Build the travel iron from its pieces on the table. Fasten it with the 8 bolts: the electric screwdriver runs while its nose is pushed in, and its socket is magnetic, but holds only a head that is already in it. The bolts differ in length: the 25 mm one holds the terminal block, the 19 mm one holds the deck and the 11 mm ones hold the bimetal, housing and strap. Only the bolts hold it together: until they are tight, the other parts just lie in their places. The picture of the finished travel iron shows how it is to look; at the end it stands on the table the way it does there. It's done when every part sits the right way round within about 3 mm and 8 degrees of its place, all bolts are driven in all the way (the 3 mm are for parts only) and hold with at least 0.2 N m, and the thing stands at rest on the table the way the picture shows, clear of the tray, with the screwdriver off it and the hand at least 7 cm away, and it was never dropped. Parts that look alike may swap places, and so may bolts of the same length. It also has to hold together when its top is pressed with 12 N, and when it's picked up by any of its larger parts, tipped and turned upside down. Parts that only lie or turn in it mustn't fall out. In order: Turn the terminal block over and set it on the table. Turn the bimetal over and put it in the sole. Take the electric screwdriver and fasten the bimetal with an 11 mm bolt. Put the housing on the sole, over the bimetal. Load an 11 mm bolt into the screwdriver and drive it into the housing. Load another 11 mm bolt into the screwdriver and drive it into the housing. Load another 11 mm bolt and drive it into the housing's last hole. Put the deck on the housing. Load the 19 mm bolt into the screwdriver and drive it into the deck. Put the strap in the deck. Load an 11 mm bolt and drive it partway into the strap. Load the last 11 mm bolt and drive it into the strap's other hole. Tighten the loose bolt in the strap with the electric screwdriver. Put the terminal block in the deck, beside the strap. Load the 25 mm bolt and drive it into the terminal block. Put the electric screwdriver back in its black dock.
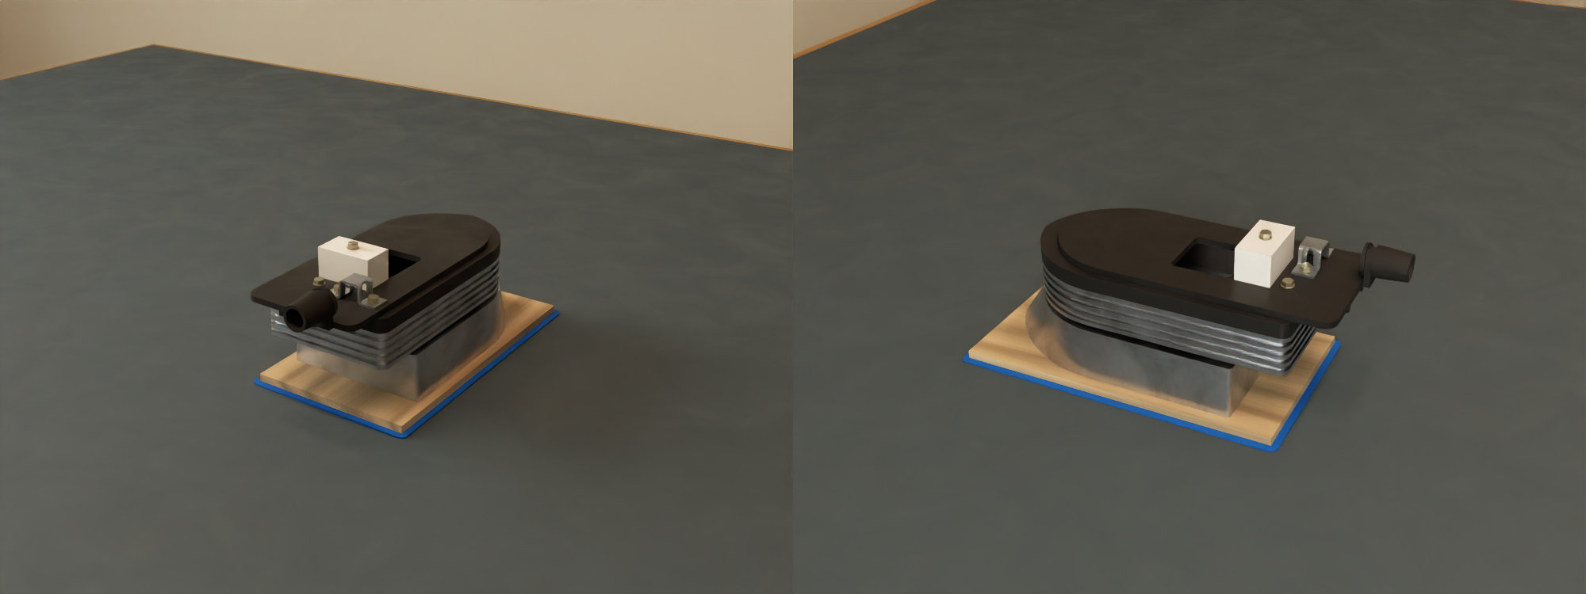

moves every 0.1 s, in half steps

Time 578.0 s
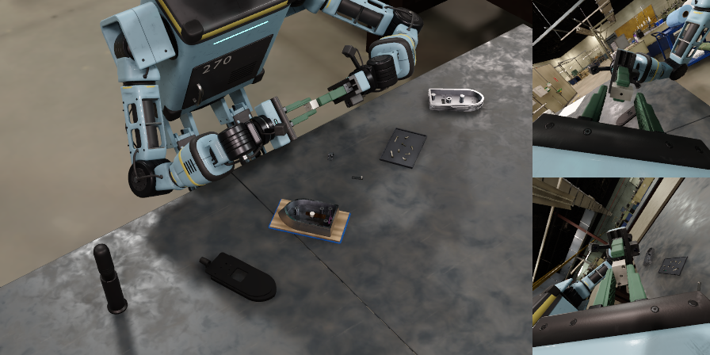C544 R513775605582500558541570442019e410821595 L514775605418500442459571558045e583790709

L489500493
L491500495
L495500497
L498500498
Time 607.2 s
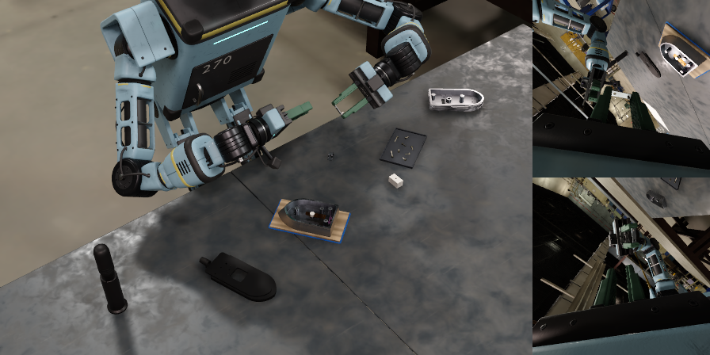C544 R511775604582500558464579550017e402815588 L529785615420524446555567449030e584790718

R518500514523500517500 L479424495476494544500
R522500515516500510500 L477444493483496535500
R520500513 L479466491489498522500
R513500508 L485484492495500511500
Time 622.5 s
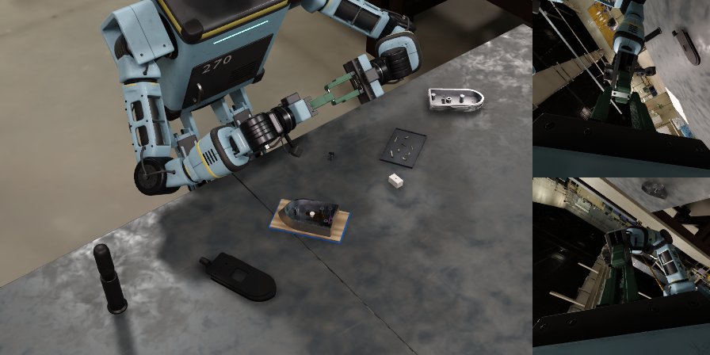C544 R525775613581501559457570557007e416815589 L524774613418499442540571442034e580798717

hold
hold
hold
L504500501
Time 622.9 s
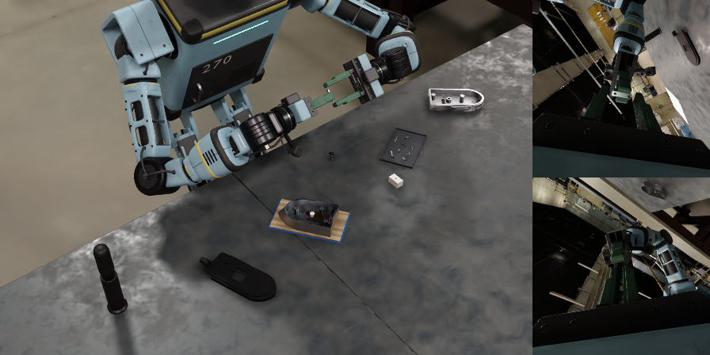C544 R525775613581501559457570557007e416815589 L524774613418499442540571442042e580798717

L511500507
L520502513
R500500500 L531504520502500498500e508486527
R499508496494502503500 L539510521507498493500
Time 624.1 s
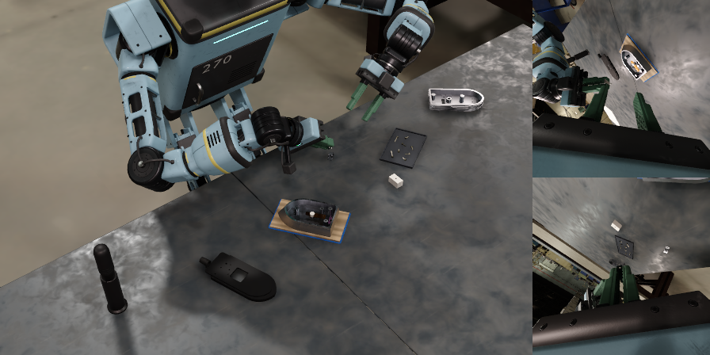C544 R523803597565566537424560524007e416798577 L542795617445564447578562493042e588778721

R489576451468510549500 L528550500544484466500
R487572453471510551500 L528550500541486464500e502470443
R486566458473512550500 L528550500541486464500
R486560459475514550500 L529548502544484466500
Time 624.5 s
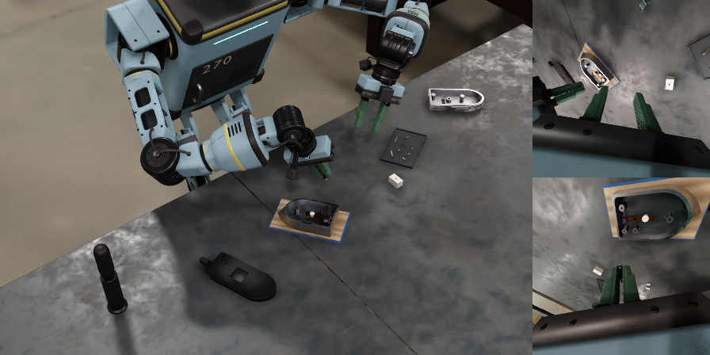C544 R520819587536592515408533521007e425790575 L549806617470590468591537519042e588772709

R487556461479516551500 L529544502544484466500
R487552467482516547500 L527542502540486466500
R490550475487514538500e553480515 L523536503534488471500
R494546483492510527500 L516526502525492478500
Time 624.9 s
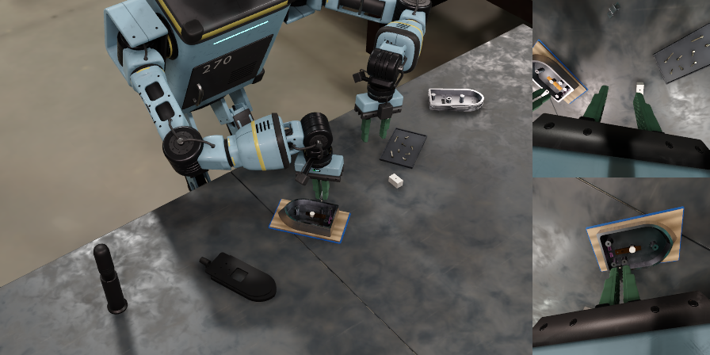C544 R518830580505600502405505530007e437784577 L554815618494600493593508535042e585769694

R497542490494506515500 L510518501516494486500
R497534496497502506500 L506510501509496491500
R500522500
R500512500
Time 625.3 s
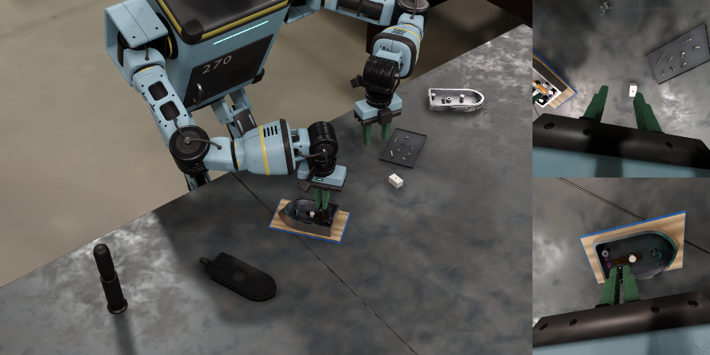C544 R518837579500600500405500531007e440786580 L555817618500600499593500538042e583768690

hold
hold
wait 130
R500502502
R500506502
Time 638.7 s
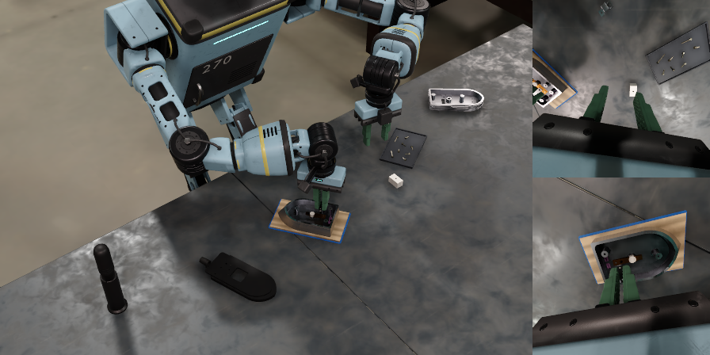C544 R518837579501600500405501531007e440786580 L555817618500600499593500537042e583768690

R498510502500500502500
R498512502502500502500
R498514502
R500514500
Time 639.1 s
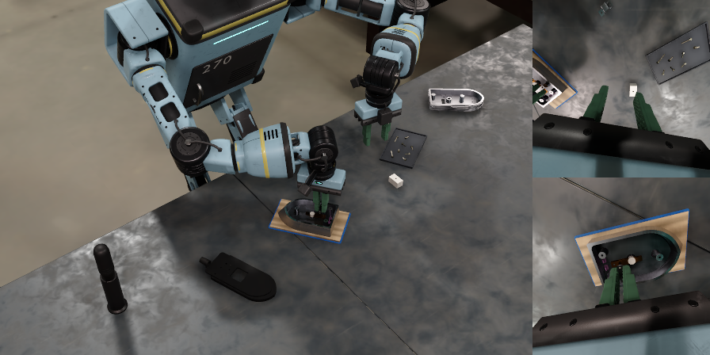C544 R517840580500600501405500531007e440787580 L555817618500600499593500537042e583768690

R500512498
R500510500
R500508500
R500506500
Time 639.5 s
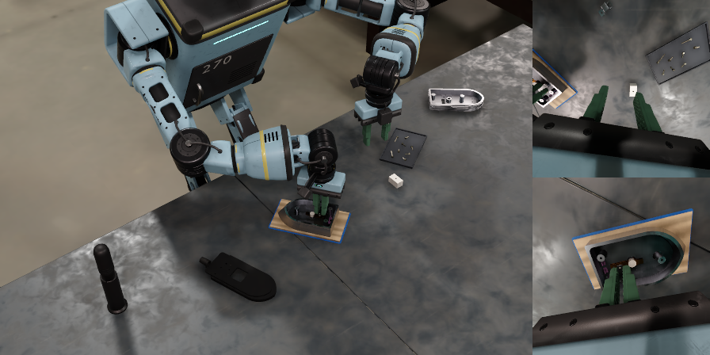C544 R517842579500600501405500531007e440788581 L555817618500600499593500537042e583768690

hold
L500500500
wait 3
Re504546526
hold
hold
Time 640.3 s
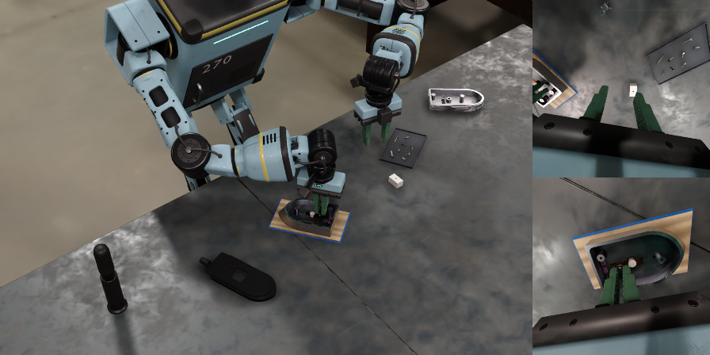C544 R517842579500600501405500531007e441794584 L555817618500600499593500537042e583768690

hold
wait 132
R500504500500500500505
hold
hold
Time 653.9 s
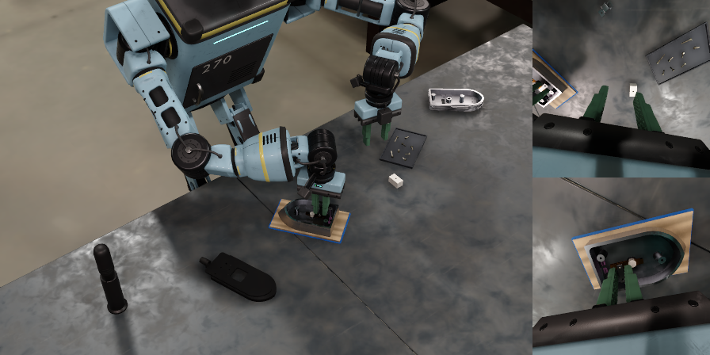C544 R517842580500600501405500531012e441794584 L555817618500600499593500537042e583768690

hold
L500500502502500500468
R500494500 L505504505502498500500
R500488500 L512510512500494500500
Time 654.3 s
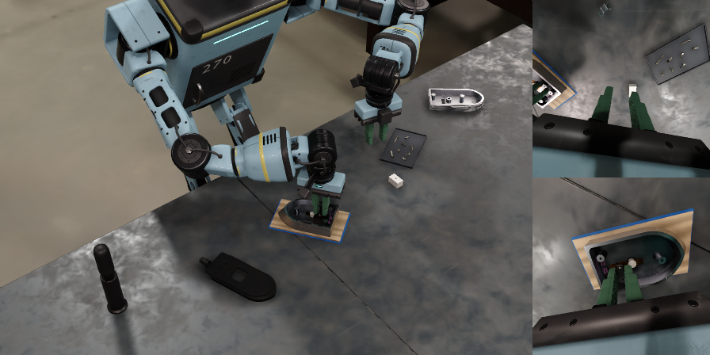C544 R517842580500600501405500531012e441794584 L556817619500600500593500538020e583768690

R500478500 L524520525500488502500
R498466500 L531526536500484502500
R489456493 L541530545500480500500e518506556
R474452487500502500500 L546534552500476500500
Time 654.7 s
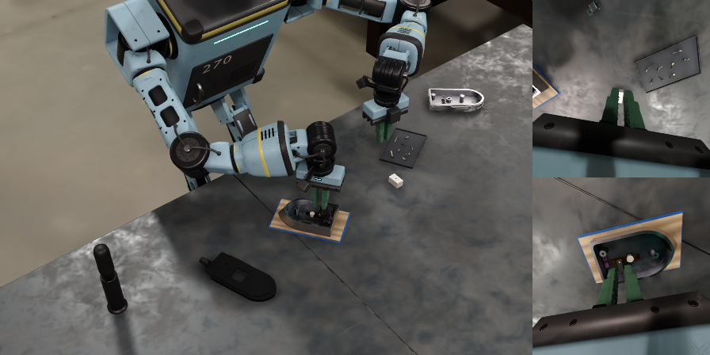C544 R516835579500600501405500531012e440792582 L562823626499600500587501549010e586770700

R457454478e461472469 L548534554500474500500
R441458470e442460460 L550534552500474500500
R428464463500502502500e429456457 L550534552500476500500
R420466461500502502540 L550536554500476500500
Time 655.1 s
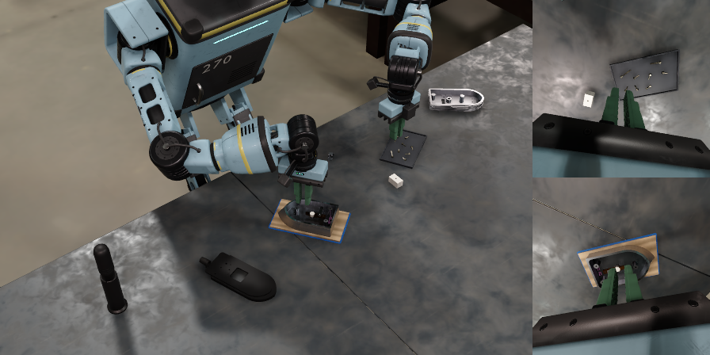C544 R504825573500600500406500533012e428784574 L573830638499600499576501565010e589772714

R420466459500502500540e421466469 L545536548500478500500
R420466459502502500540e420458473 L538540541500480500500
R420466459502502502529 L526538529500486500500
R417466457500502502500 L519532520500492500500
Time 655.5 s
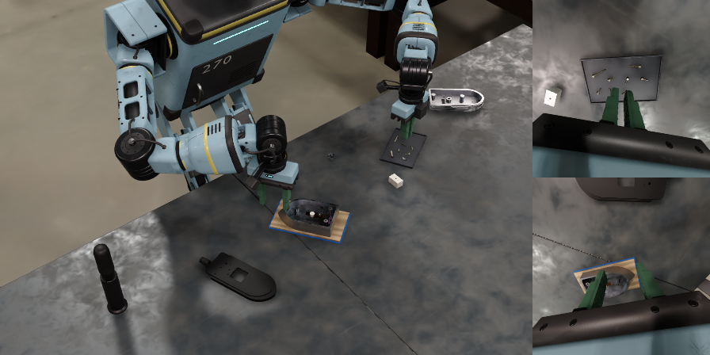C544 R486818563500600500406500534055e410777568 L582839647499600499566501575010e589773724

R418466459500502500500 L509524509502496500500
R420464459500504500500 L503516504
R420464459e433474499 L498508500500500500500
R419464457500502502500e430460502
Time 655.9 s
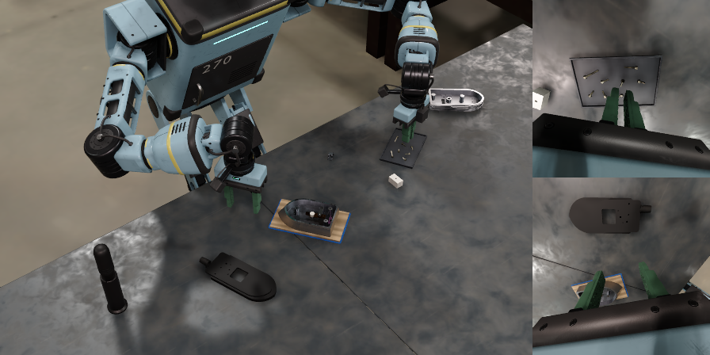C544 R468810554500600500407500536056e394773567 L583843648499600500564501577010e588775724

R422464458e432458505
R422464458500502500500
R420466459
R420464459500502500500
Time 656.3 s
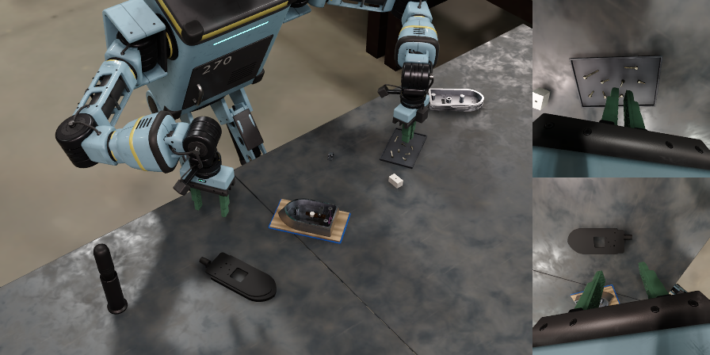C544 R450802545500600500407500537056e380766569 L583842648499600500564501576010e589775724

R420466459500504500500
R418466459e454478516
R420466459500502502500
R424468458
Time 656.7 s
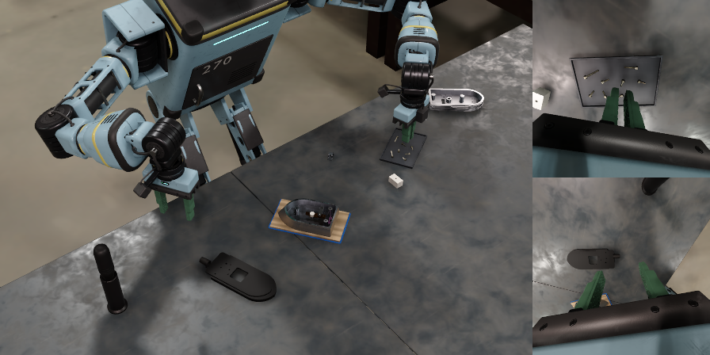C544 R432794535500600500408500539056e369762573 L583842648499600500564501576010e589775724

R424476458500502500500
R422480458
R418488459498502502500
R417496457498504502500
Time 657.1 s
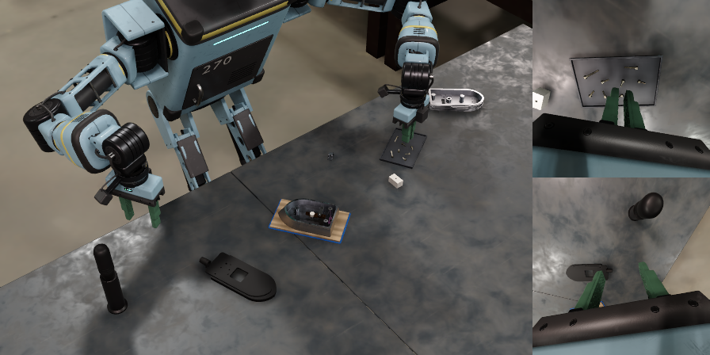C544 R415790526500600500408500540056e362760576 L583842648499600500564501576010e589775724

R417502457e476490515
R420506461500502500500
R433510467
R450514475
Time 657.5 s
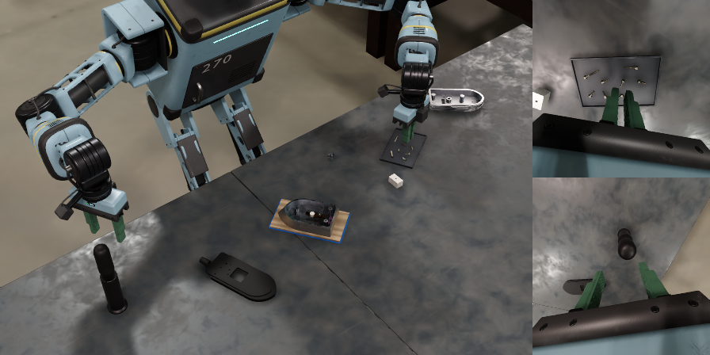C544 R398791517500600500409500542056e358759579 L583842648499600500564501576010e588774724

R472512484
R487512494
hold
hold
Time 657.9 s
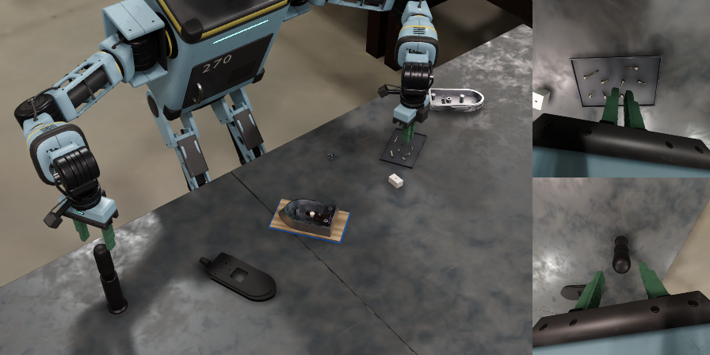C544 R393793515500600500409500542056e357759580 L583842648499600500564501576010e588774724

hold
R500500500500502500500
hold
hold
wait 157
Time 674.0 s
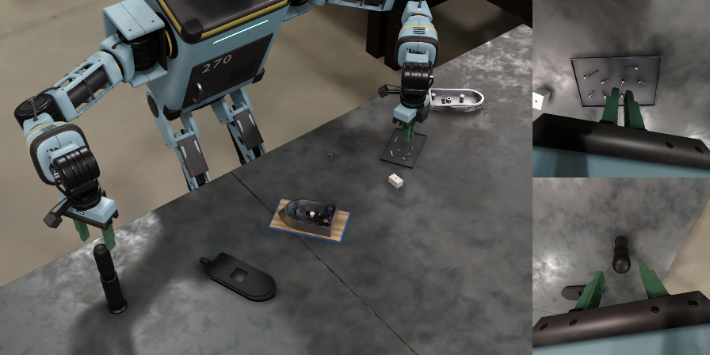C544 R393793515500600500410500543056e357759580 L583842648499600500564501576010e588774724

R500506500 L500508500
R500516500 L500514500
R500528500 L500522500
R500538500 L502526498498502498500
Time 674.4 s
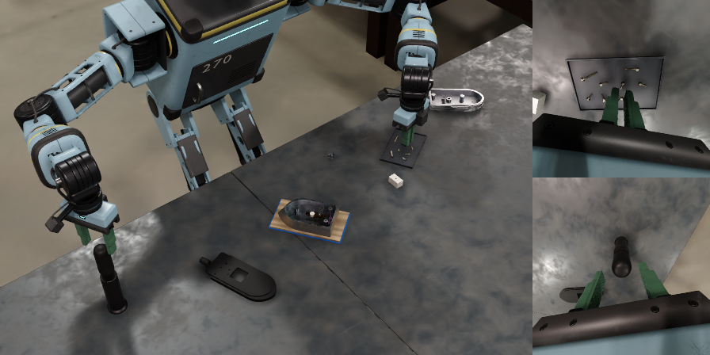C544 R393798515500600500410500543056e357760580 L583846648499600500565501576010e588775724

R500546500 L500524498
R500550502 L500518500
R500552502 L500512500
R498550500 L500506500500500500497
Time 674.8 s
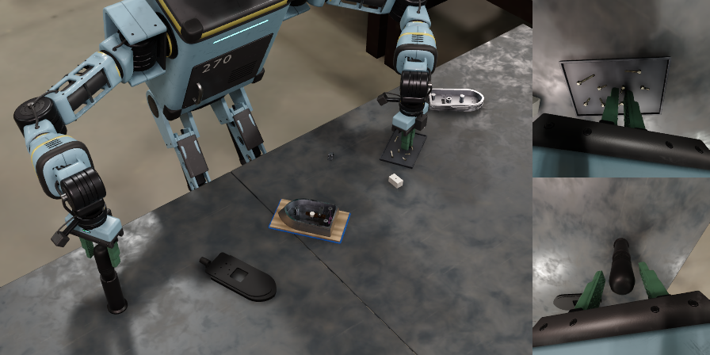C544 R394809516500600500410500543056e355763581 L583849648500600499565501576010e588777724

R500540500 L500506500500500500504
R500528500
R500516498 L498506500500500500514
R500508498 L498506500500500500503
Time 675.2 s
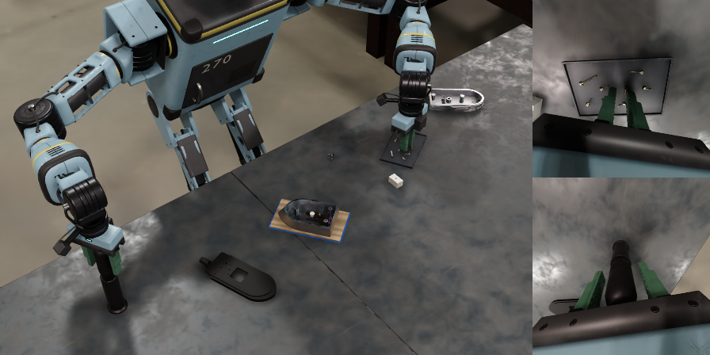C544 R393814515500600500410500543056e355764582 L582849648500600499565500576016e588777723

R502502500 L503506506
hold
L496506501
L494506503
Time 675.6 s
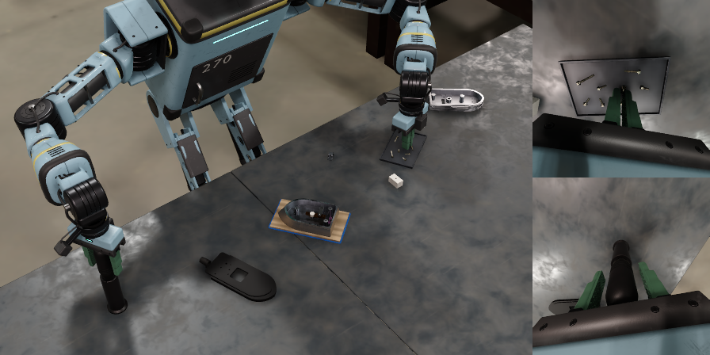C544 R393814515500600500409500543056e355764582 L583849648501600499565500576005e588777724

L493506505
hold
hold
R500500500500500500460 L495506505500498502495
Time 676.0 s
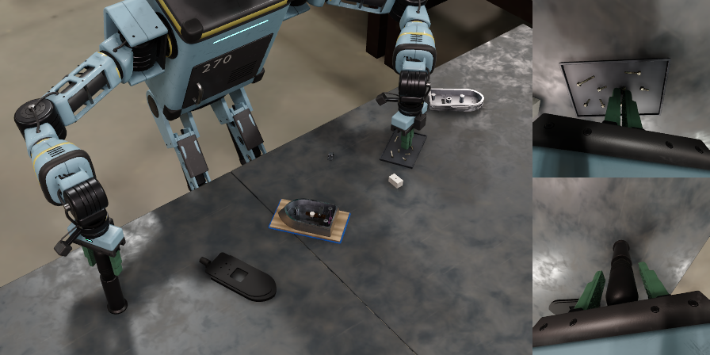C544 R393814515500600500409500543056e355764582 L582849648501600499565500576004e588777724

R500500500500500500460
R500500500500500500460 L496506503
R500500500500500500464
hold
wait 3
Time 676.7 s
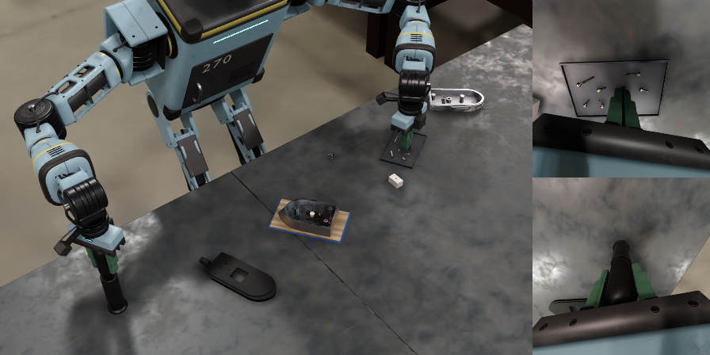C544 R393814515500600500409500543035e355764582 L582849649500600499564501576001e588777724

hold
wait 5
Re510558501 Le470596514
hold
hold
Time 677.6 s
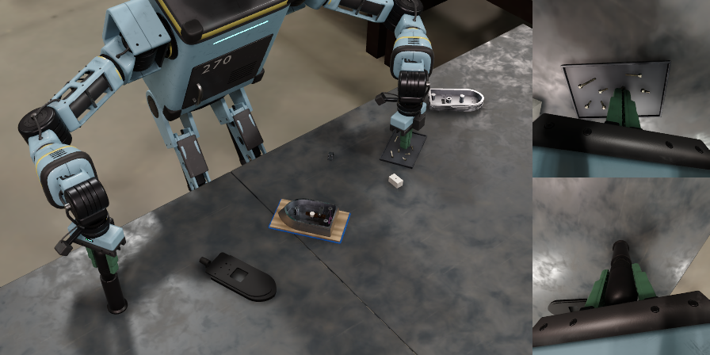C544 R393814515499600500409499542035e356770581 L582849648500600499565501576001e585787726

hold
hold
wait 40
R500498500 L502500502
R500492500 L502494502
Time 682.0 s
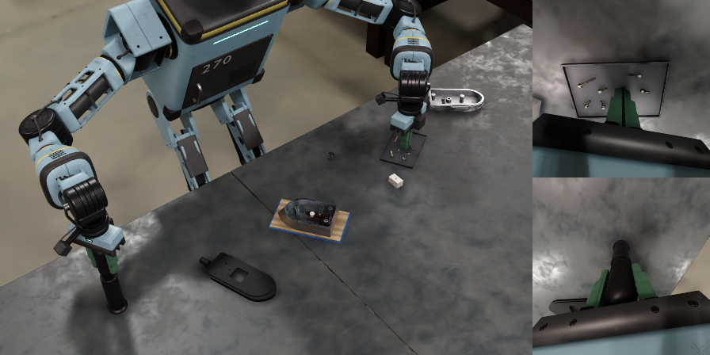C544 R393814515500600500409500543035e356771582 L582849649500600499565501576001e584789726

R500482500 L498480498500500502500
R500470500 L491466493499498506500
R500456500 L477460483498494514500
R500440500 L459462469497492525500
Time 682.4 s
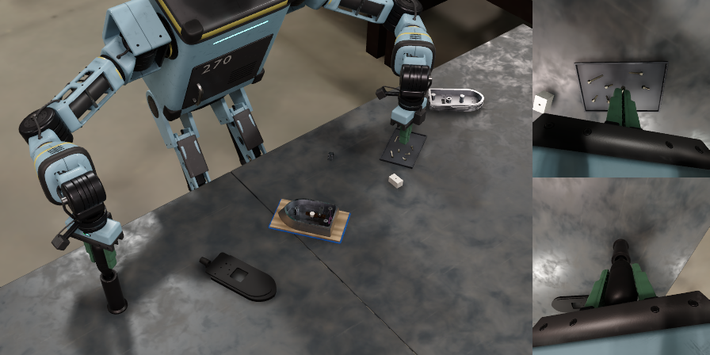C544 R393808515500600500409500543035e357770581 L579843647494600498563505578001e585788725

R502428500 L442466458499488535500
R502422502 L428468447500482542500
R503422504500498500500e511468488 L421470442500480546500
R507424505500494500500e509460491 L421472442503482548500
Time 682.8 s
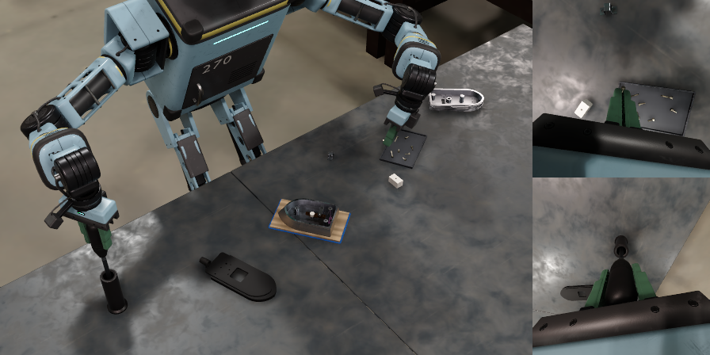C544 R394792516500600500409500542035e360765579 L564835636465593495548523585001e583792715

R518434514500486500500e505460495 L424472444505482550500
R536450523500476500500e500462498 L421468442507480553500
R553466535500464500500e500472500 L421468442512480555500e476528447
R567480547500452500500 L421466442513482553500
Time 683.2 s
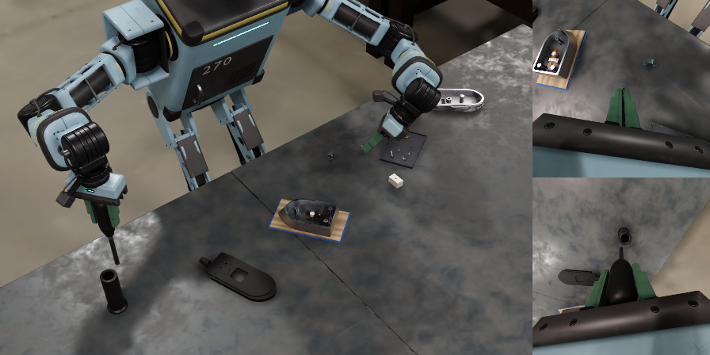C544 R401781521499600500403499525035e360758578 L547829623432573493524532592001e578798703

R578486554500444498500e509492495 L423462440515482552500
R583498557502442500500 L421470442520482556500
R585494557500440500500 L426466444522484554500
R585494557500440500500e524490487 L427472454525488551500
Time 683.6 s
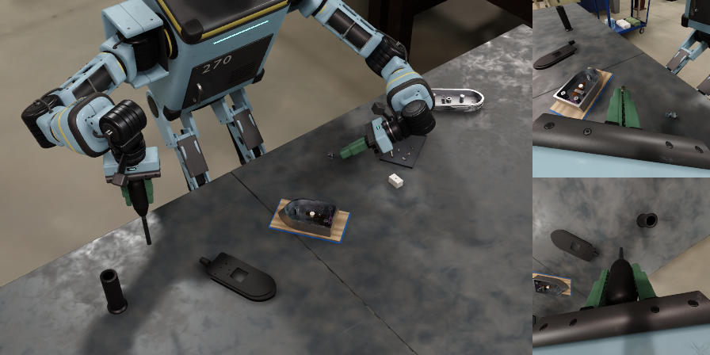C544 R419779533499600499402499481035e364757576 L530821610409541491500523597001e569804691

R583494557502442498500e525476489 L432478463525490547500
R583494557502442498500e529468488 L438488476522494541500e460530477
R585494557502442500500e534464485 L452494487518496530500
R583496557500446500500e542472484 L467504496515498520500
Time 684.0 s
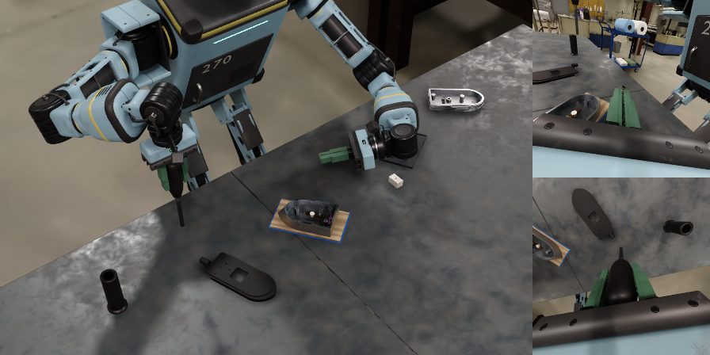C544 R437779546500600500420500440035e370751573 L517818604401513491491504600001e561810685

R583492557500454498500 L484496498506500511500e490510497
R583498557502464500500e554478482 L492504501503500504500
R583498557500474500500e559468486 L498504500e500508502
R583488557498486498500
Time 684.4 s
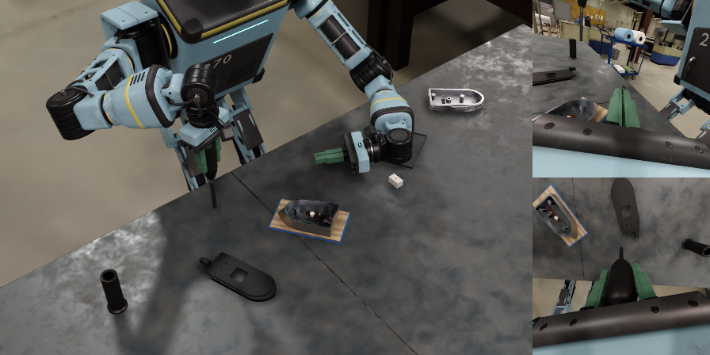C544 R455777558500600500440500420035e382745569 L515817603401508490490501600001e559811685

R581496559502494500500
R583490557e574480492
R580494555500498500500
R578492556
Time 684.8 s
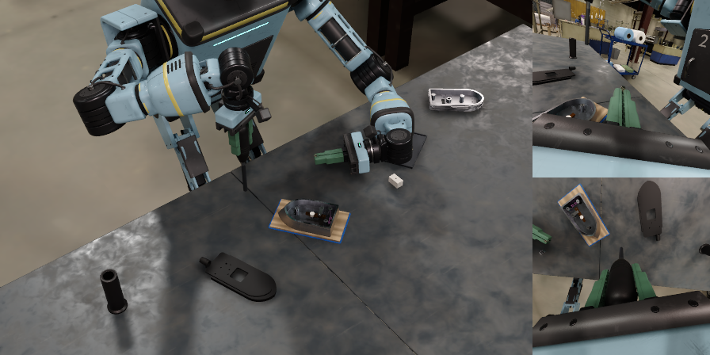C544 R473777571500600500443500418035e399742567 L514818603401508491491500600001e560812685

R578492556
R578496554
R578500554e578486511
R578500556
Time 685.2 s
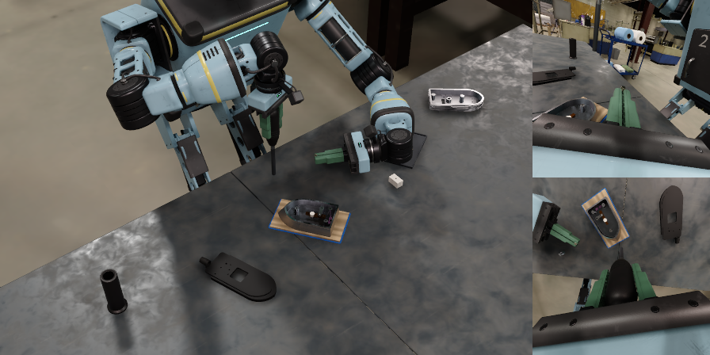C544 R491776584500600500443500418035e417739569 L515818603401508490490500600001e560812685

R579502558
R581506557
R576502552e577490530
R569502547 Le500500500
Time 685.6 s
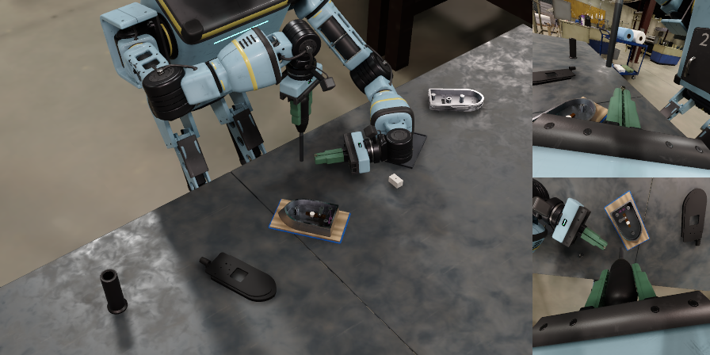C544 R508777596500600500443500418035e436738575 L515818603401508490490500600001e559811685

R554502537
R534504526e535498519
R520494513
hold
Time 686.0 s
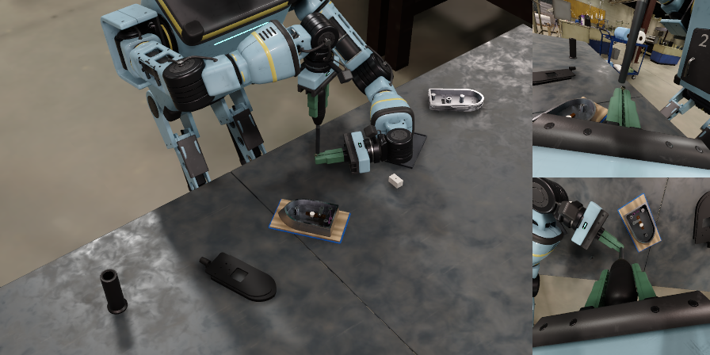C544 R517777602500600500443500418035e445737579 L515818603401508491491500600001e560812685

hold
hold
hold
hold
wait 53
